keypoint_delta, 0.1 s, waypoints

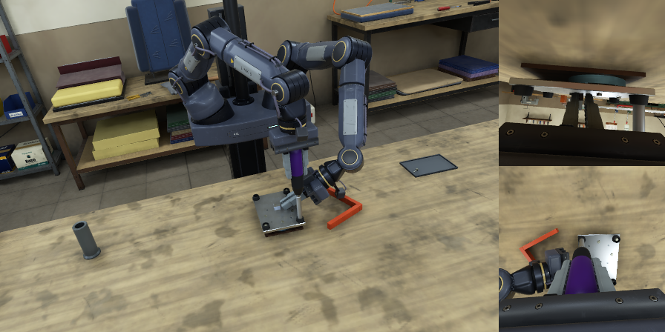R 60 501 813, 1 100 -1, -97 1 -23, 32. L 28 645 875, -86 49 -12, 14 0 -99, 8. Base. Camera 688, -6 50 86, 99 12 0

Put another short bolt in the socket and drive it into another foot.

R499507499469501496531500511 L502504501499500498499500507 B500500500
